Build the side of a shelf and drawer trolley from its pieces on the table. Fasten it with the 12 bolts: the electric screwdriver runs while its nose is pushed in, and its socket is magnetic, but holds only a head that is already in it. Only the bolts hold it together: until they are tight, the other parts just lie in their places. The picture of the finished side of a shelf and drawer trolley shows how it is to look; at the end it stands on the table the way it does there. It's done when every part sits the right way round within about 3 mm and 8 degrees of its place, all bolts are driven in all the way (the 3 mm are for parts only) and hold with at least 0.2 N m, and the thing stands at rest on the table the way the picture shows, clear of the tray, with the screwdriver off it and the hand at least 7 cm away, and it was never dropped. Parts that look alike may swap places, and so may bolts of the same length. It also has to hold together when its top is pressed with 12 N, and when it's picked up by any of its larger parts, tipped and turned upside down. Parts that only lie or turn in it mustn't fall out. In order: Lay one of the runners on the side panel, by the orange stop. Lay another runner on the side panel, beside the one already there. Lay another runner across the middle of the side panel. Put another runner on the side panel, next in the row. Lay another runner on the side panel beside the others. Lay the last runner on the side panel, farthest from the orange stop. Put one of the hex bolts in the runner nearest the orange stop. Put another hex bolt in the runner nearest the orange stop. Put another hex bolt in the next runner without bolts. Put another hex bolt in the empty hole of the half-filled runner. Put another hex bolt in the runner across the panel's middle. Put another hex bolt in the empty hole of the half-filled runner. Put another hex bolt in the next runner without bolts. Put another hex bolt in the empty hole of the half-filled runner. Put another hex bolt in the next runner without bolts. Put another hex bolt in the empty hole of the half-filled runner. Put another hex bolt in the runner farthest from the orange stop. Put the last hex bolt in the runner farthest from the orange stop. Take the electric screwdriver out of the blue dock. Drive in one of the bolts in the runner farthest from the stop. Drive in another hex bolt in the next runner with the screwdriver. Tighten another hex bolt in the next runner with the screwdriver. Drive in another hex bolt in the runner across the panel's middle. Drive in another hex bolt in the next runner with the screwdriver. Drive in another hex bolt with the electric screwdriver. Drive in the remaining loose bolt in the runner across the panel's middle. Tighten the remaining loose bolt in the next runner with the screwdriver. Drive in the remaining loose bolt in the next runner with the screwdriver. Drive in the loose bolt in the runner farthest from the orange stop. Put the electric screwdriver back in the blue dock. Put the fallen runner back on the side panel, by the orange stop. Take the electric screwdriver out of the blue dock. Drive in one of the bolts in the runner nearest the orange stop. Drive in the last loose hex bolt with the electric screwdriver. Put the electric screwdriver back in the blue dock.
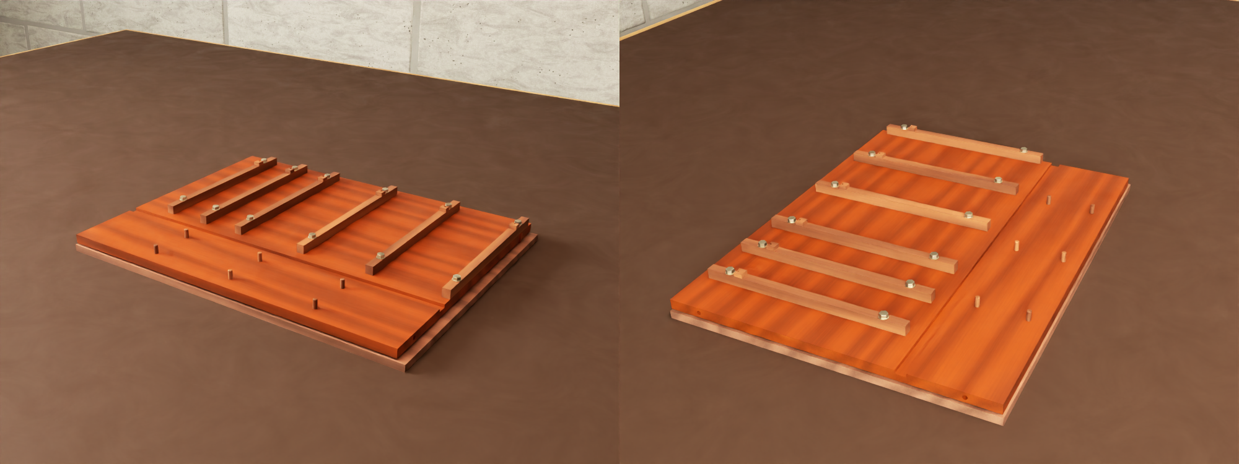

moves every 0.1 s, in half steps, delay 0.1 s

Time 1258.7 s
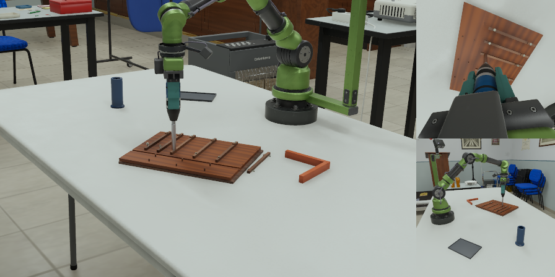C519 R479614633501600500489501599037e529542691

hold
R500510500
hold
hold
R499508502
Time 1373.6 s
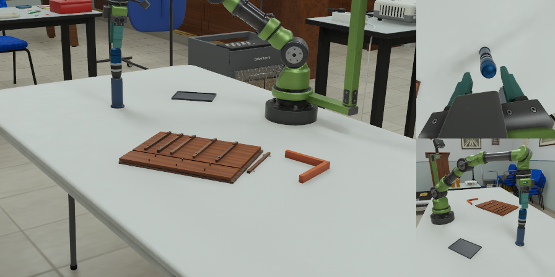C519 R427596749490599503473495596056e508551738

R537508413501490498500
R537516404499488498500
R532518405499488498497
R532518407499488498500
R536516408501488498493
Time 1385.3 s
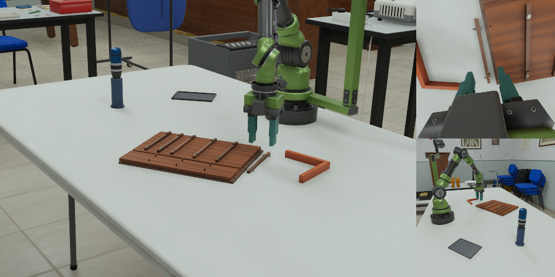C519 R539639629501600500410501543046e544533691

R502542499499500502466
R502532499
R501520498
R500510500
hold
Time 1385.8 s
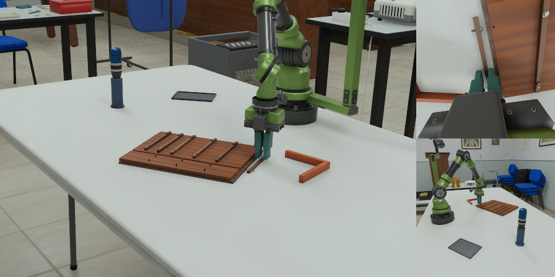C519 R539648629500600500410500543012e542537686

hold
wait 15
R500504500
R498508499
hold
R500504500
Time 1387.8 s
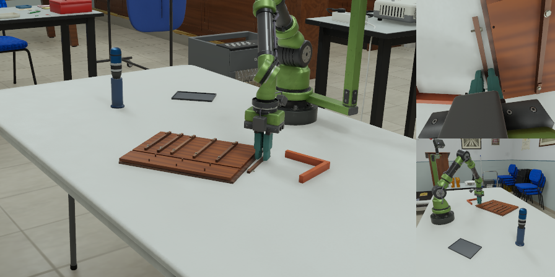C519 R539649629500600500410500543012e542538686

R500506500
R499506502
hold
hold
hold
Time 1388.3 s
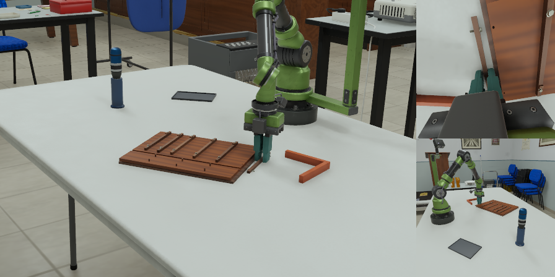C519 R539650629500600500410500543012e541538685

hold
hold
hold
hold
hold
hold
hold
hold
hold
hold
hold
hold
hold
hold
hold
R500500500500500500488
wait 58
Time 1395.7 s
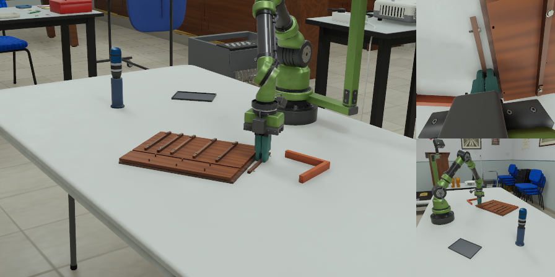C519 R539650629500600500410500543006e541538685

hold
hold
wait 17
R500496500
R502490501
R500480500
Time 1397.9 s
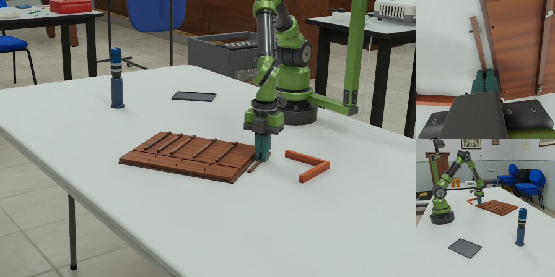C519 R539649629500600500410500543006e542537686

R498472501
R500462500501500502500
R507454498504496507500
R512458493508490517500
R517474490510488524500
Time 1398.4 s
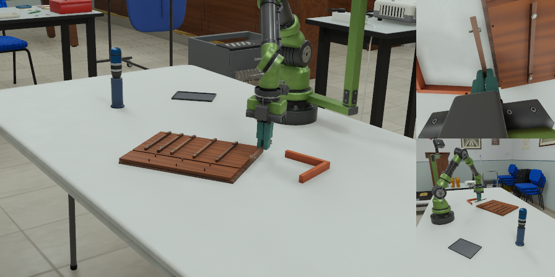C519 R540639629494600503408493540006e547533689

R520488489511486528500
R520496489510484530500
R520500489510484532500
R520500489510486532500
R519500491508486531500e535514472
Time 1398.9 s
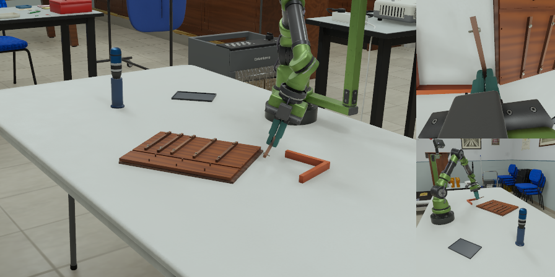C519 R545637626468594509409467526006e556534683

R521500491506484531500
R523500492506484531500
R523500492506484533500
R523500492504484532500
R523500492504486532500
